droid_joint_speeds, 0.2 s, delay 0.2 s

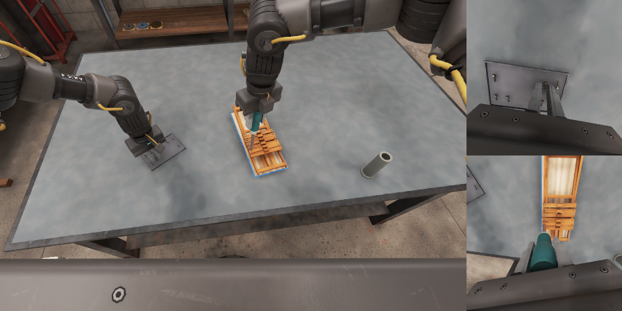R joints 104 6 -115 89 -66 13 -36, 540 -65 201, 1 1 -100, 50 -86 0, 35. L joints 89 26 -134 86 -45 2 -172, 535 282 15, 0 0 -100, -60 80 0, 12. Torso joints 765. Base. Head 0 58. Camera 120 0 686, 53 0 -85, 0 -100 0

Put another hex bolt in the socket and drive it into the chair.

[-0.01, 0.00, 0.00, 0.00, 0.00, -0.01, 0.00, 1.00, 0.00, 0.00, 0.00, 0.01, 0.00, -0.01, 0.01, 0.89, 0.000, 0.000, 0.000, 0.00, 0.00, 0.00]
